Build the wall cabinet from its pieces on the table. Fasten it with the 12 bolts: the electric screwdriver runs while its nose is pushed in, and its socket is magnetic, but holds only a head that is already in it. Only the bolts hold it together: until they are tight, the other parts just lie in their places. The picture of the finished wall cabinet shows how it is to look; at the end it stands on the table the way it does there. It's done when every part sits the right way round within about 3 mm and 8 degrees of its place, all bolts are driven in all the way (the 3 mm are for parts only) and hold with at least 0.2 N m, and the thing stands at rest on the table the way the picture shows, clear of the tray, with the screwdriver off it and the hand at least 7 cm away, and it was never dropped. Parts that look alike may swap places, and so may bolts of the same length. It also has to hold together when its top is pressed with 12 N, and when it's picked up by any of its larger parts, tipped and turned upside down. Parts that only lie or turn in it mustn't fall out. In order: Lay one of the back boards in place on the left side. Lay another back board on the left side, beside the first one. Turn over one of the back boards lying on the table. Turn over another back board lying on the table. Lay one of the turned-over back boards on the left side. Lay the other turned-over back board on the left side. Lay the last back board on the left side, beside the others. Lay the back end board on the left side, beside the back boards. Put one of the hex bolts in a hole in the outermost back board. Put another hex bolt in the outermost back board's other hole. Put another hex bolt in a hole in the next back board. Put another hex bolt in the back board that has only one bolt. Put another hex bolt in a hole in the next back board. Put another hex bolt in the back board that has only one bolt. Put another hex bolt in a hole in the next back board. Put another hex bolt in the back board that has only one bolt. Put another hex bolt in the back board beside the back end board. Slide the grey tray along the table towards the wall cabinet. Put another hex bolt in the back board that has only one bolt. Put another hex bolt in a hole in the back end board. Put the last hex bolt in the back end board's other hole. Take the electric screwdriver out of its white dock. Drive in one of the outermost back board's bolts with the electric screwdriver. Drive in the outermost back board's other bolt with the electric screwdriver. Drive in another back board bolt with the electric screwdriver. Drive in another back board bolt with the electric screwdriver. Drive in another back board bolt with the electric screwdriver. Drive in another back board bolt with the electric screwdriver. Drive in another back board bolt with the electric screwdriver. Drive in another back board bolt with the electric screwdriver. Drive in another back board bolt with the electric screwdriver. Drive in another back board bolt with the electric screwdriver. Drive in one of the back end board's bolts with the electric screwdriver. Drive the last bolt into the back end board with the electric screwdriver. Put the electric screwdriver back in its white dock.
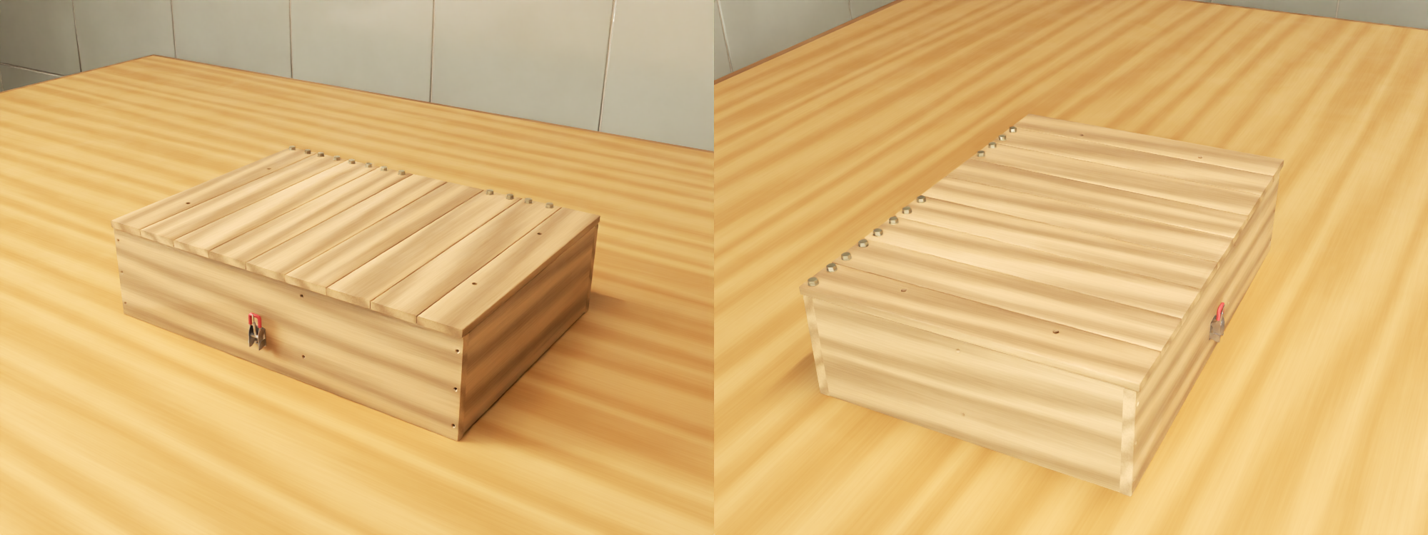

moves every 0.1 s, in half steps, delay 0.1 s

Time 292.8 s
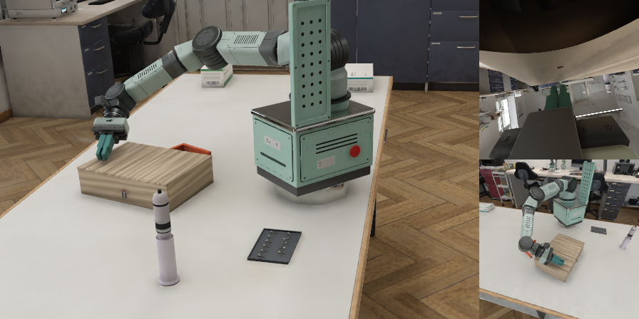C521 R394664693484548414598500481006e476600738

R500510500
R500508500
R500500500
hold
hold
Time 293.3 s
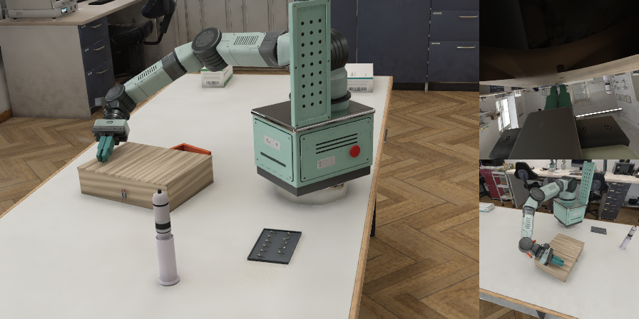C521 R394665693484547413598500481006e476601737

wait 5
R500500500500500500520
hold
hold
hold
hold
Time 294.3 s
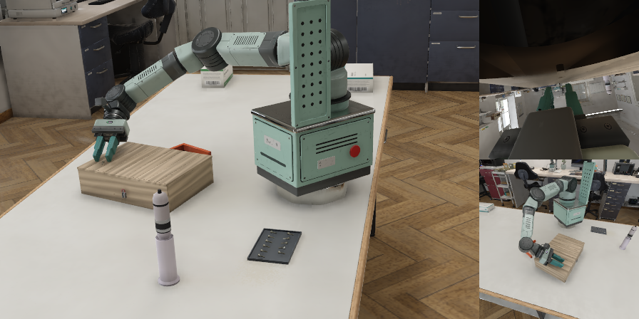C521 R394665693484548414598500481026e476601737

hold
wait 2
R498498500500498500500
R498496500500492500500
R500494500500486500500
R500492502500482500500
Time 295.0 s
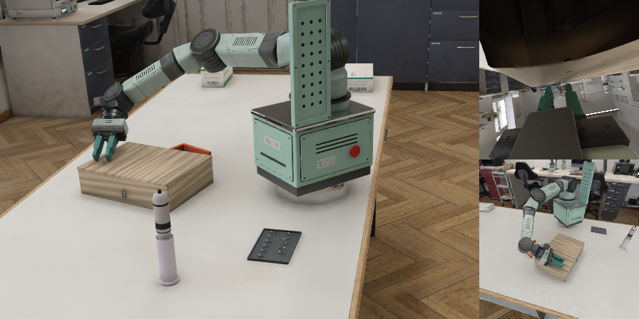C521 R393664693487548413599500485026e475601736

R500494500500484500500
hold
hold
R502500500
hold
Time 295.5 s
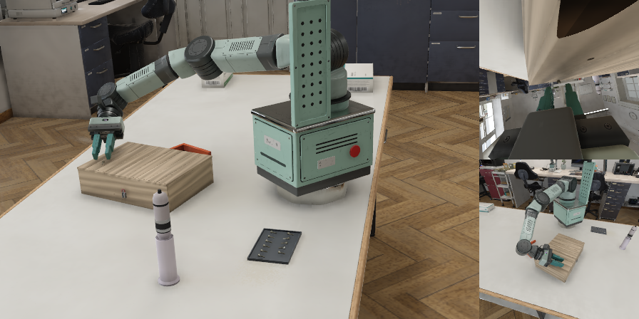C521 R393663694495548412600500494026e471605730

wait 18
R500500500500500500487
R500502500
R500504500498498500500
R500508498
R500512498
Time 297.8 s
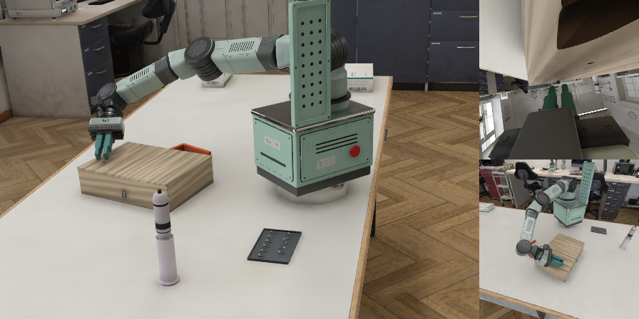C521 R394664694495547412600499495013e471606729

R500510500
hold
R500502500
hold
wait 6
R500502500500500498500
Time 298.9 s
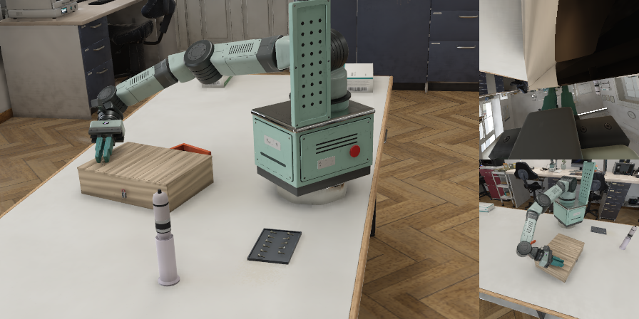C521 R394666693495547412600499495013e470608728

hold
hold
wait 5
R502500500
R502500502500500502500
hold
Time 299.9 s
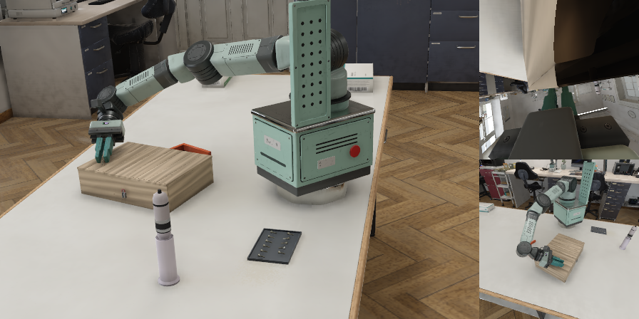C521 R394666693496547412600499495013e470608728

R500498500500500502500
R500498500500500502500
hold
hold
hold
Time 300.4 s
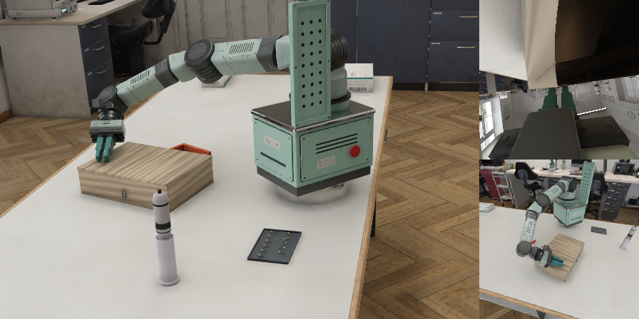C521 R394666694495547412600500495013e471607729

hold
hold
R500500500500500500487
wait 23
R500498500
R500494500
R502490500
